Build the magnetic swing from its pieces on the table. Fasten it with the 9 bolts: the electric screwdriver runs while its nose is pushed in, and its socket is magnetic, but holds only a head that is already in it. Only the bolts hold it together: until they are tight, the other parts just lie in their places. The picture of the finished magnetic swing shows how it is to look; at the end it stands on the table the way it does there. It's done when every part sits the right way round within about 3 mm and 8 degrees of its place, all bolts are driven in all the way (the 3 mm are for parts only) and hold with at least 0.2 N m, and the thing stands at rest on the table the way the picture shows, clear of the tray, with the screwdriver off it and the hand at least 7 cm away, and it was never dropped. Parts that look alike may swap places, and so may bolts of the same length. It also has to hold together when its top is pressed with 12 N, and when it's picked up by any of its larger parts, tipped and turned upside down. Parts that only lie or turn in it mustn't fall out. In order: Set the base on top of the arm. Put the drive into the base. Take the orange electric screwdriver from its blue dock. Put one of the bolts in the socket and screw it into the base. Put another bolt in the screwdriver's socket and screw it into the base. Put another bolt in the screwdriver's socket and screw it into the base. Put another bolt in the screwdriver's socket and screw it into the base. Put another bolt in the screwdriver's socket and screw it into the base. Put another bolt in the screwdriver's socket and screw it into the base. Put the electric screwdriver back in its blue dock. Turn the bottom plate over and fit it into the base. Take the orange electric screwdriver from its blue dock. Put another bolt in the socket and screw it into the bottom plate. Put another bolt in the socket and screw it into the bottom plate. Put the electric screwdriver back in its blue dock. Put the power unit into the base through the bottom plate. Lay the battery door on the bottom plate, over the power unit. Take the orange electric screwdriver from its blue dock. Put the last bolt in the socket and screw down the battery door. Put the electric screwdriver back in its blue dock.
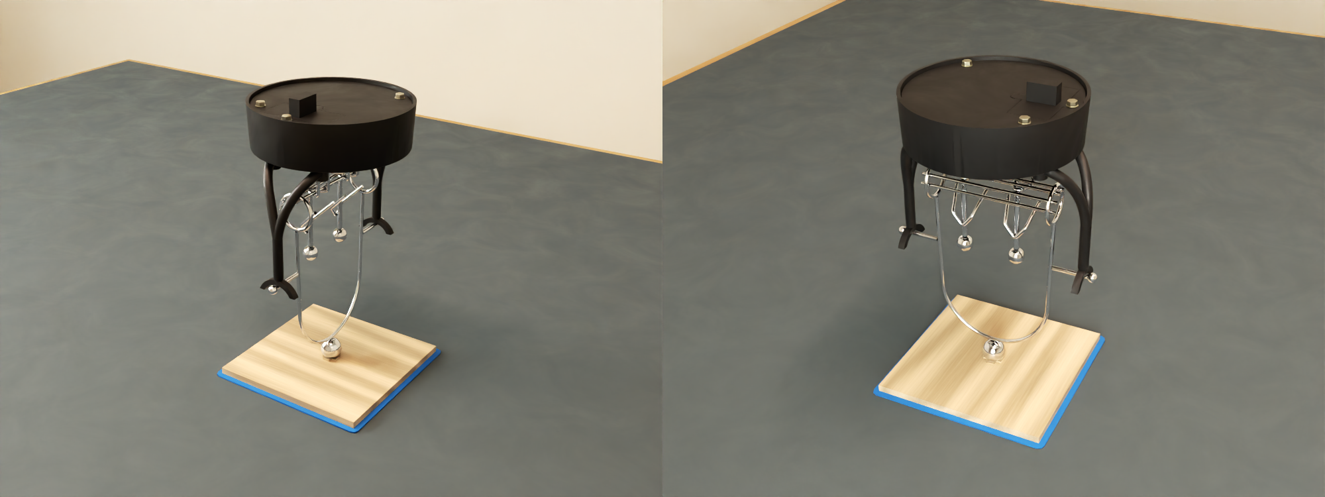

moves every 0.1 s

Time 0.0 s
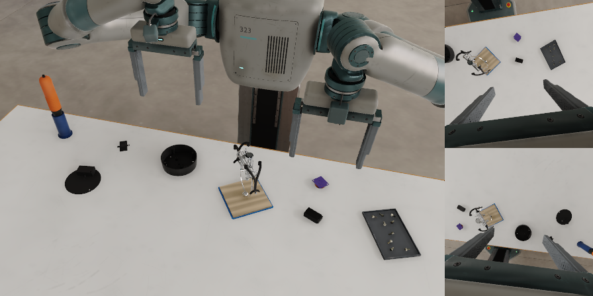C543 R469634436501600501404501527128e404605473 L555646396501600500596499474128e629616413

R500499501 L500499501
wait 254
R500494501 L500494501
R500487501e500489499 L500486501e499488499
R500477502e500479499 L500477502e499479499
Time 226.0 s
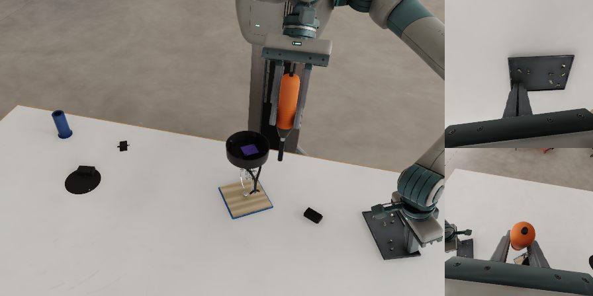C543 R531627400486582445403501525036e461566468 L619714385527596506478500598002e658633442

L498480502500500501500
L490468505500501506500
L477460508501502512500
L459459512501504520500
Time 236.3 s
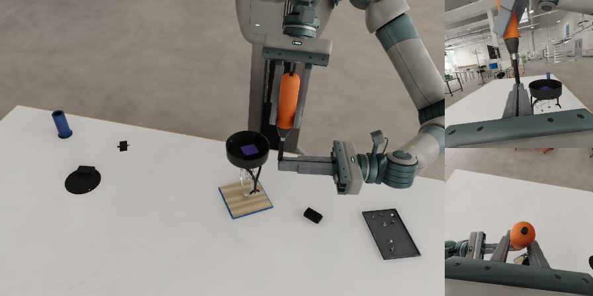C543 R531626400486582445403501525036e461566468 L532659406400500509509500600002e655671463

L499499501500500500515
L499499501500500500510
hold
hold
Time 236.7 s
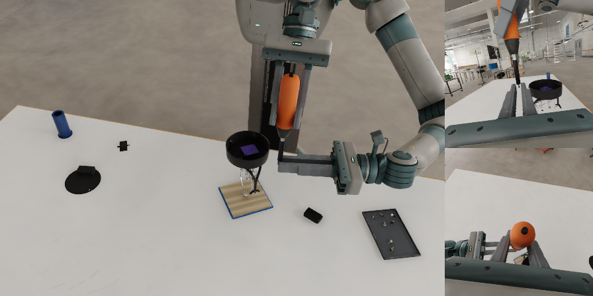C543 R531627400486582445403501525036e461566468 L532658405400500509509500600012e655671463

L501501502
L503506502500500499500
L505511501500500497500
L506513501500500497500
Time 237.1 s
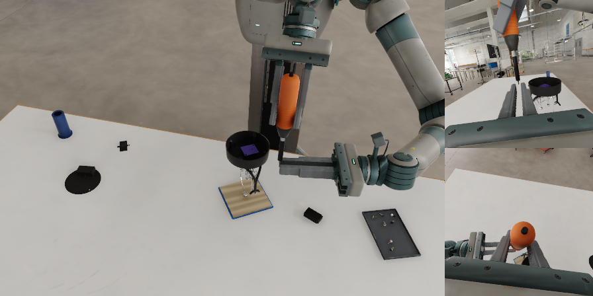C543 R531627400486582445403501525036e461566468 L533661405400502509509500600012e655671463

L506511501500500497500
hold
hold
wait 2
L499499501
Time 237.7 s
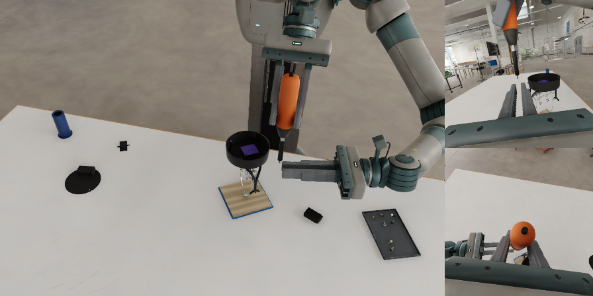C543 R531627400486582445403501525036e461566468 L535664405400504509509499600012e657671464

hold
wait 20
R499495503 L498498505500500500503
R497490504 L496497511
R490487509 L493496520500500500493
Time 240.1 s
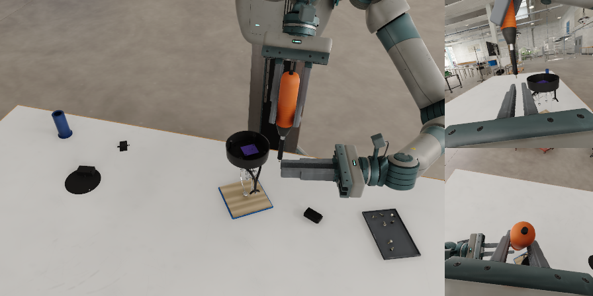C543 R530625400486582445403501525036e461566468 L534663407400504509509499600015e657671464

R477489516 L490495528
R465493524 L488495533
R457497530e458496519 L486494536e509500506
R461507529 L486495535499500500493
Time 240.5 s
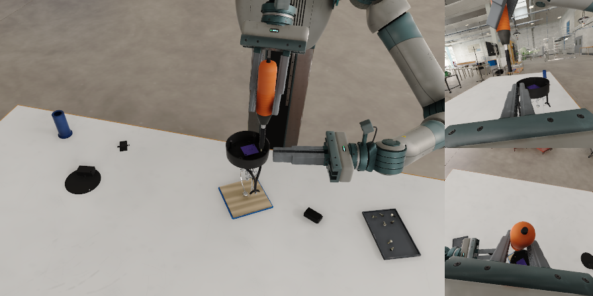C543 R518624408486582444403501525036e450564473 L530662418400504508508499600000e660671467

R472523522501501500500 L488494533
R484533513 L491497527
R493534506 L494500519
R497526503 L496503512
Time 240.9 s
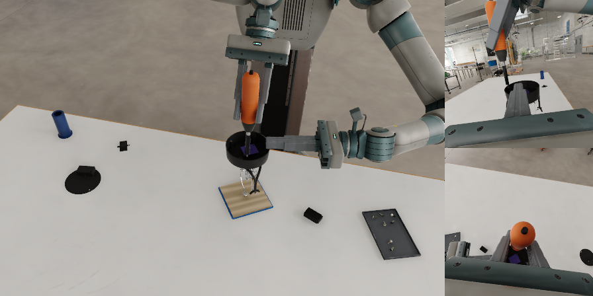C543 R513635412486582445403501526036e443568475 L527661427400504508508500600000e663671469

R498518502 L498504507
R499511502 L499503505500501500500
R499507503 L499501503
R500504502
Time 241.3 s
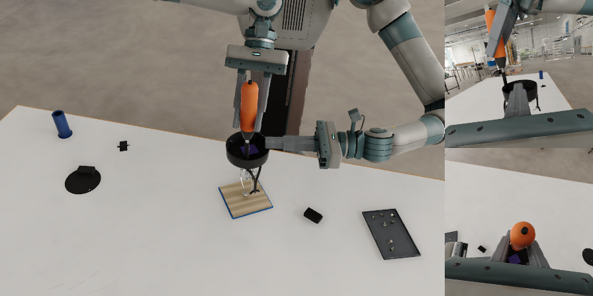C543 R512640412486583445403501526036e442572473 L527662428400504509509500600000e663672470

L499500501
hold
R499498502
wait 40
R500499502
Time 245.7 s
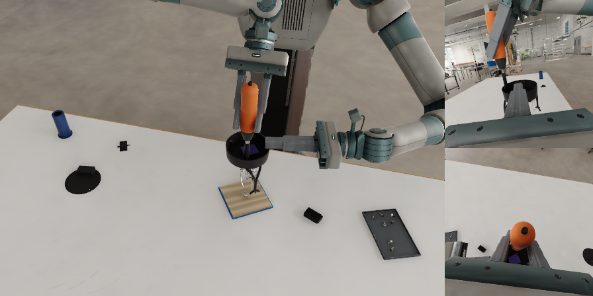C543 R512640412486583445403501526036e442572473 L527662428400503509509500600000e662672470

R500500502
R500502502
R500503502
hold
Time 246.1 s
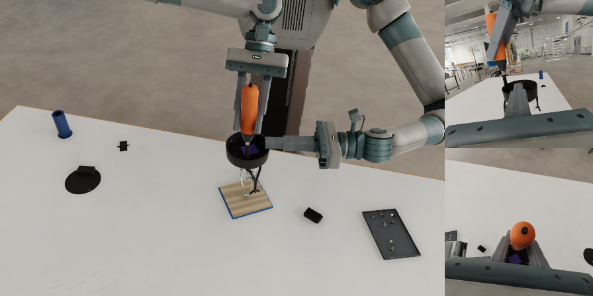C543 R513641412486583445403500526036e442573473 L527662428400503509509500600000e662672470

R500501502
hold
hold
R499499502
hold
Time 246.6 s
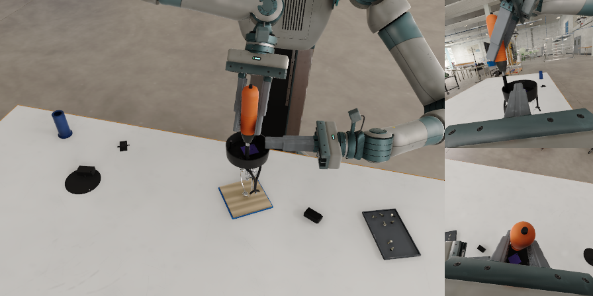C543 R513642413486582445403500526036e443573473 L527662428400503509509500600000e662672470

hold
R500498502
hold
hold
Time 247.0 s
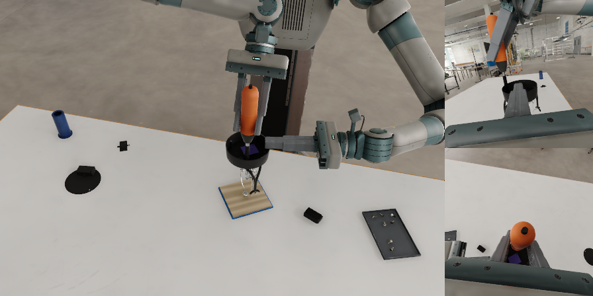C543 R513642413485582445403500526036e443574473 L527662428400503509509500600000e662672470

hold
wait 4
R500499502
R500501502
R500502502
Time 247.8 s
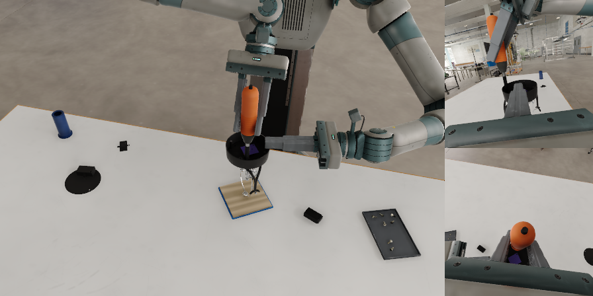C543 R513643413485582445403500526036e443574473 L527662428400503509509500600000e662672470

R499503501
R499503501
R499504501
hold
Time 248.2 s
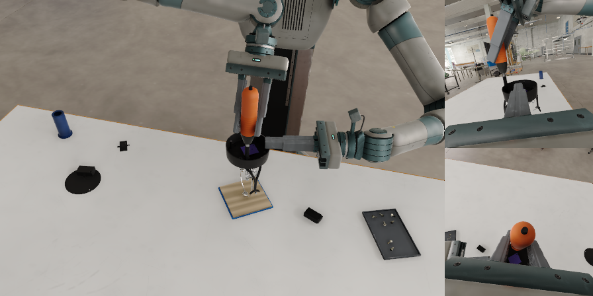C543 R513643413485582445403500526036e443574472 L527663428400503509509500600000e662672470

R500503501
R500503501
hold
hold
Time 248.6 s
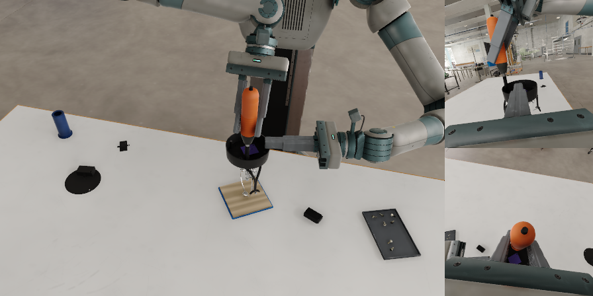C543 R513643413485582445403500526036e443574472 L527663428400503509509500600000e662672470

hold
hold
hold
hold
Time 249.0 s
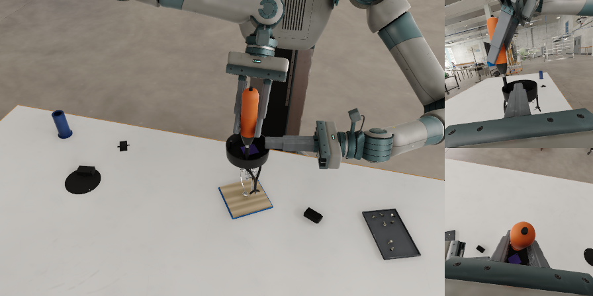C543 R513644412485582445403500526036e443574472 L527663428400503509509500600000e662672470

hold
hold
hold
hold
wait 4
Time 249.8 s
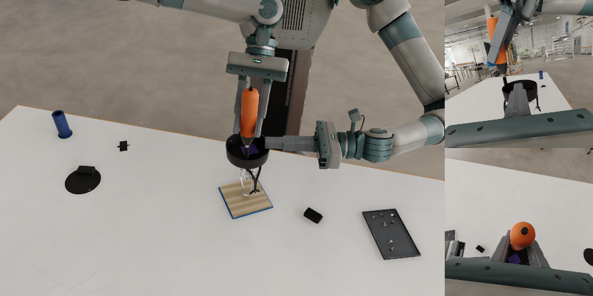C543 R513644413485582445403499526036e443574472 L527663428400503509509500600000e662672470

hold
R500502501
hold
hold
hold
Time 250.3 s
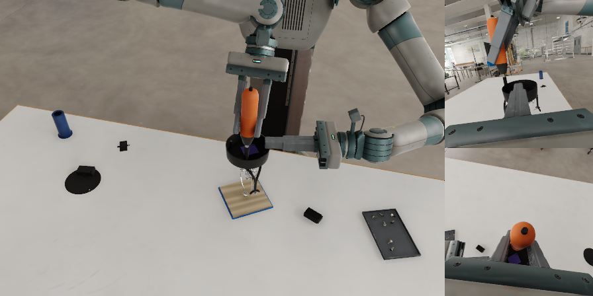C543 R513644413485582446403499526036e443574472 L527663428400503509509500600000e662672470

R501502501
R500502500499500499500
R500503501
hold
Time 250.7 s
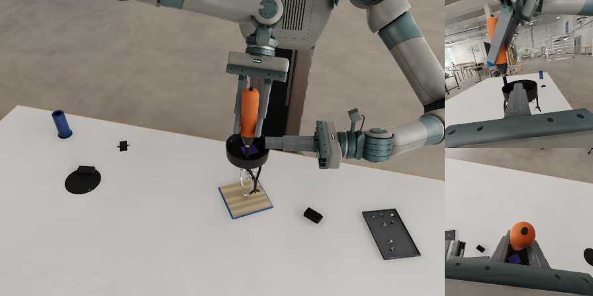C543 R513644413485582445403500526036e443574472 L527663428400503509509500600000e662672470

hold
hold
hold
R499503501
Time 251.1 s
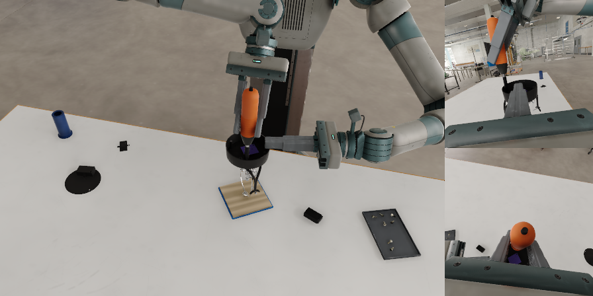C543 R513644413485582445403500526036e443575472 L527663428400503509509500600000e662672470

hold
hold
hold
R500503501
